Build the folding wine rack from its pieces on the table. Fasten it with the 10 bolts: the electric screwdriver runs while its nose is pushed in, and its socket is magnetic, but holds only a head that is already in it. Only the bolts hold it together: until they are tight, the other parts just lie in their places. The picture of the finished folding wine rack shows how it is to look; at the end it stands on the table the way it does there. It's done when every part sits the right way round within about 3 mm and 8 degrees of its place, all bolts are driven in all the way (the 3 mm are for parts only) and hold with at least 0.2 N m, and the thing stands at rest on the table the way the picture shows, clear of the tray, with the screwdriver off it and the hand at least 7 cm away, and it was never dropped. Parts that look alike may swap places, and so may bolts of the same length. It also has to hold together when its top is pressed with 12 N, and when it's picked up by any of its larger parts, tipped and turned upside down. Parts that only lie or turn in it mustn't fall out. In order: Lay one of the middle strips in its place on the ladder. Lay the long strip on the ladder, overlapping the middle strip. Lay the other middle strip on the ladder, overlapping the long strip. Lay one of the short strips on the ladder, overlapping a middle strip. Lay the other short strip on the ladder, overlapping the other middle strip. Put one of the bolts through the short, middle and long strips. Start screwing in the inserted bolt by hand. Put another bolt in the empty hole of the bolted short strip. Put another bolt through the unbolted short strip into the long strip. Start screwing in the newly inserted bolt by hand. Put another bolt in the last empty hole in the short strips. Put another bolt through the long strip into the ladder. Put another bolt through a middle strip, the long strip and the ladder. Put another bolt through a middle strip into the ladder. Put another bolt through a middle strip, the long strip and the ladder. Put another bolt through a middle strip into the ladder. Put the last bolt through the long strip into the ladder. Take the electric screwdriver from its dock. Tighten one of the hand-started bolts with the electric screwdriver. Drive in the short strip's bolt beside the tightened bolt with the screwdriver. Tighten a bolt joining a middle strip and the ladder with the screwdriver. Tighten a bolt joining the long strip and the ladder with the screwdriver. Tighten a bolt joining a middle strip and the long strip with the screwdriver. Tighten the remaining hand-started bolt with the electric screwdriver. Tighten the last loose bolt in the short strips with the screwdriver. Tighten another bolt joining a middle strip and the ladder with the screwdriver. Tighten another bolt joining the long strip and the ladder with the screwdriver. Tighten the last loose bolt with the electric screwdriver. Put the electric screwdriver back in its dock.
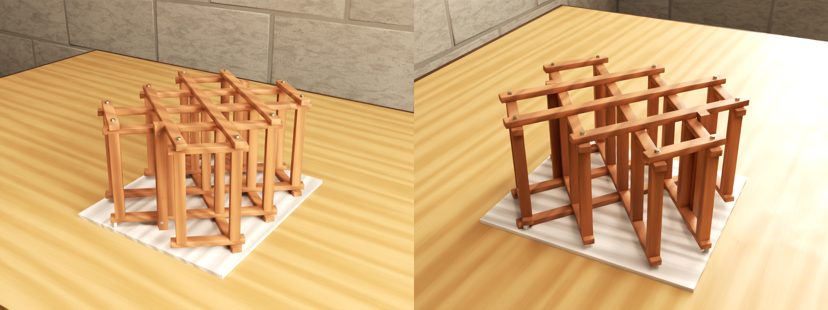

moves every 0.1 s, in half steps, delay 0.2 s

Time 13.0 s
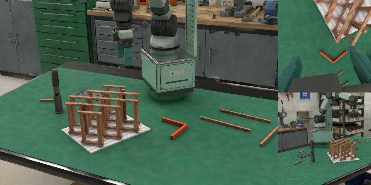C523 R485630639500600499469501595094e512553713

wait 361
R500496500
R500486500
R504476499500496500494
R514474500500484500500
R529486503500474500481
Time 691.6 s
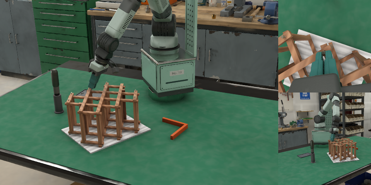C523 R443677684461592507541511591006e513561703

R500508500
hold
hold
hold
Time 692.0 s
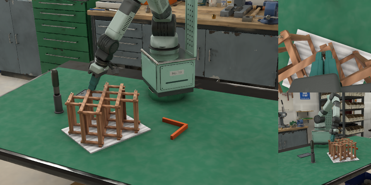C523 R443678684461592507541511591006e513562702

hold
Re507504493
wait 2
R500500500
hold
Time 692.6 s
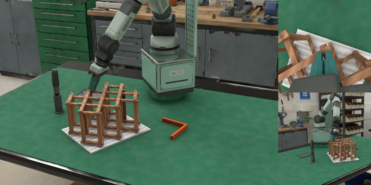C523 R443678684461592507541511591006e514562701

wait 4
R500500500500500500514
R500500500500500500510
hold
hold
hold
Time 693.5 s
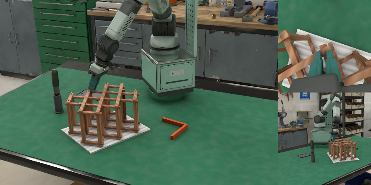C523 R443678684461592507541511591016e514562701

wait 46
R500494500
R500482500500500500504
R501476504499494496500
R499476508498484488500
R496480521497476482500
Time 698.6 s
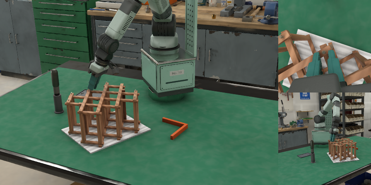C523 R443677684461592507541511591020e515561702

R493486532497472480500
R493492542496470478500
R492494546498468476503
R490494550498468476500
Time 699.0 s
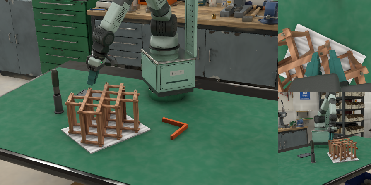C523 R442672689472596499525508596020e502553718

R490494550498468476505
R491498552500468476500
R491500552502468477500
R493502554504468477500
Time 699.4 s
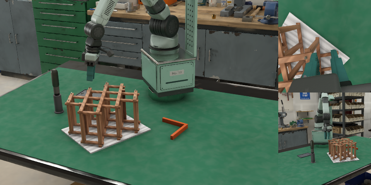C523 R440671698487599494506507600025e492551729

R493504556504470477500
R494506558506470477500
R494506558508468478500
R496506558508468478500
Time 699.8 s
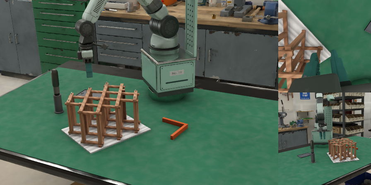C523 R438672710505600496485505599025e483552738

R496508558509468480500
R496510558511468480500
R496510560513468480500
R496510560515468481500
